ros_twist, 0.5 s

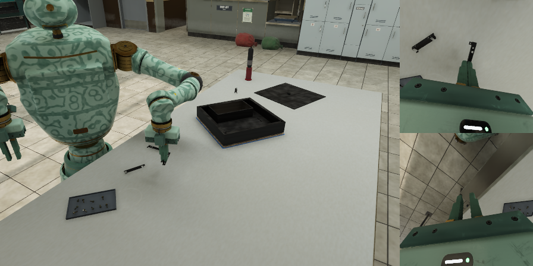R 400 -198 887, 0 0 -100, 0 100 0, 16. L 520 278 834, 0 0 -100, 51 86 0, 0. Base. Camera 1327 91 1407, -80 32 -50, 37 93 0

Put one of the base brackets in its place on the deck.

right_twist: {linear: {x: 0.000, y: 0.000, z: 0.000}, angular: {x: 0.00, y: 0.00, z: 0.00}}
right_gripper: {position: 0.016}
left_twist: {linear: {x: -0.002, y: 0.001, z: 0.081}, angular: {x: 0.00, y: 0.00, z: 0.00}}
left_gripper: {position: 0.000}
cmd_vel: {linear: {x: 0.000, y: 0.000}, angular: {z: 0.000}}
